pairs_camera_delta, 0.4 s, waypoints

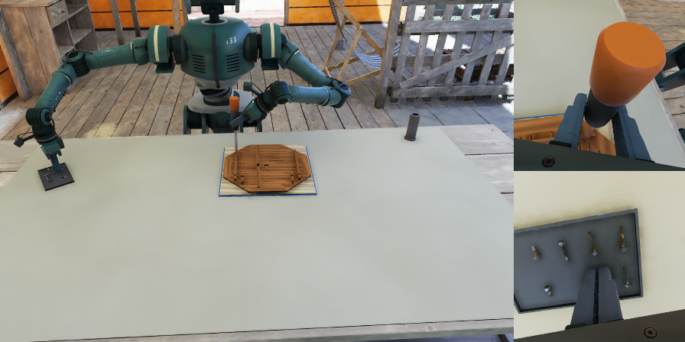R -728 -9 1439, 2 83 56, -61 -43 67, 2. L -77 -179 1421, -75 39 54, 30 -53 79, 29. Base. Camera 793, -1 -83 -55

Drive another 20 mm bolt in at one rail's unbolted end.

R: position x=+0 y=+0 z=+0 grip=-2 | L: position x=+0 y=+3 z=+2 rotation rx=-0.1 ry=+0.0 rz=+0.1 grip=-29 | base forward=+0 left=+0 turn_left=+0.0
